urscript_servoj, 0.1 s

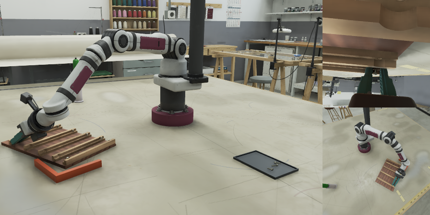R joints -24 77 57 -89 76 -74, 577 39 25, 42 -73 -54, 86 50 0, 12. Camera 574 1058 379, -43 -87 -26, -90 44 0
servoj([-0.4259, 1.3397, 0.9993, -1.5602, 1.3205, -1.2928])
rq_move(217)

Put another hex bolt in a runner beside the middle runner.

servoj([-0.4273, 1.3170, 1.0195, -1.5590, 1.3230, -1.2957])
rq_move(218)
